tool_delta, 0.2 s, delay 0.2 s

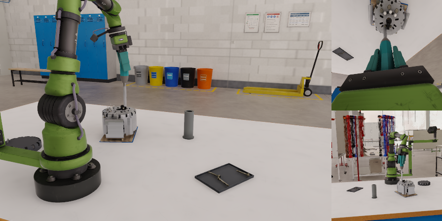R -158 99 1014, 20 98 7, -34 0 94, 36. Camera 383, 0 26 97, 100 -1 0

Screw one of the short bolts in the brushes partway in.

R497498500500500500490
